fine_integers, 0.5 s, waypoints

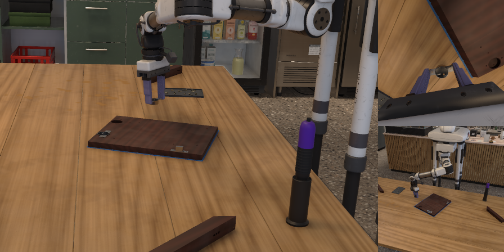R 633 -196 63, -7 6 -100, 64 77 0, 56. Base. Camera 808 1668 591, -14 -94 -31, -99 14 5
63252,-19597,6328,-10437,-28679,-457,5629,0,0,0

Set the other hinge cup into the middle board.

71620,-12476,6653,-6620,-29882,-311,4632,1,5,0
